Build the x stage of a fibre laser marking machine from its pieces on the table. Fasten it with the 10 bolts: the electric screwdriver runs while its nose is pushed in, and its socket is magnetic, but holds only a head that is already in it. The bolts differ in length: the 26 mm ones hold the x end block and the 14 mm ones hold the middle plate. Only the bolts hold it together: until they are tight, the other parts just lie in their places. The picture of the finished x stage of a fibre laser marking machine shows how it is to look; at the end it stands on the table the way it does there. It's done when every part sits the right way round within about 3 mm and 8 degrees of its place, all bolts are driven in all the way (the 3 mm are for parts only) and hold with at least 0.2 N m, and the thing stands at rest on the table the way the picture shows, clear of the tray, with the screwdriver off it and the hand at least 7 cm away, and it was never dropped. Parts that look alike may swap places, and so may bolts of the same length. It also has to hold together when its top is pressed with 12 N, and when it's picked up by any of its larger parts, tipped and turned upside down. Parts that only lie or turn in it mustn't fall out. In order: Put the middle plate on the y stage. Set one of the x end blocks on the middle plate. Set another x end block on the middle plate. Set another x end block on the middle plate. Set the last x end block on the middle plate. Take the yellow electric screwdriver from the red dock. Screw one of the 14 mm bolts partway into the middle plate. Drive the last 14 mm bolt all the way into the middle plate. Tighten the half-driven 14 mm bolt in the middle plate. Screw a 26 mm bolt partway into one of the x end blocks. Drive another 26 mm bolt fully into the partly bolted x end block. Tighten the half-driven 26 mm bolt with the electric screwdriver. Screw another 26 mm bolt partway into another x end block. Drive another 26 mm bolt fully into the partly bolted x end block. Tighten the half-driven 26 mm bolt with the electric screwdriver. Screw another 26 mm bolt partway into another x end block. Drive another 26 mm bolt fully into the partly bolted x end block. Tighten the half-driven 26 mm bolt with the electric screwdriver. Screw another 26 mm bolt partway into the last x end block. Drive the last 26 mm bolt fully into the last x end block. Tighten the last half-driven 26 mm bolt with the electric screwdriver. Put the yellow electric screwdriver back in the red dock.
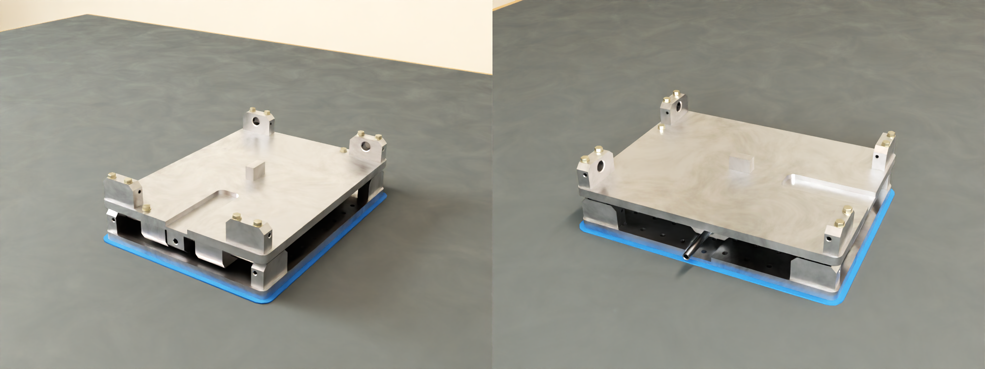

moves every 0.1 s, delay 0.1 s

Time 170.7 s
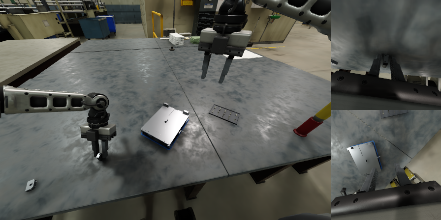C544 R538546334500600500585499447044e596512298 L436613303494587451599500489024e401528281 E490542

hold
L500500500500499500476
hold
hold
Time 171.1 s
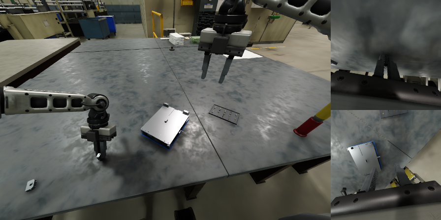C544 R538546334500600500585499447044e596512298 L436613303495587450599500490010e401528281 E490542

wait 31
L500498500
L500490501500501499500
L501483501501501497500
L501484501503501493500
